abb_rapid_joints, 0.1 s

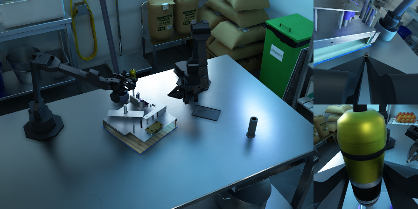R joints 64 8 108 86 46 74, 149 38 219, -37 86 -34, 92 40 0, 34. L joints 19 7 135 66 79 60, 223 219 101, -49 -78 -40, -86 36 35, 2. Camera 1635 -504 1308, -71 32 -63, 42 91 -1
T_ROB_R: MoveAbsJ [63.6,7.7,107.5,85.8,46.0,74.1], vmax, fine, tool0;
T_ROB_R: g_MoveTo 34.1;
T_ROB_L: MoveAbsJ [19.5,6.7,135.4,65.7,78.9,59.8], vmax, fine, tool0;
T_ROB_L: g_MoveTo 1.8;

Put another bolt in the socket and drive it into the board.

T_ROB_R: MoveAbsJ [63.8,7.4,107.2,84.8,46.1,74.6], vmax, fine, tool0;
T_ROB_R: g_MoveTo 29.3;
T_ROB_L: MoveAbsJ [19.6,6.8,135.7,67.8,79.8,56.5], vmax, fine, tool0;
T_ROB_L: g_MoveTo 0.0;
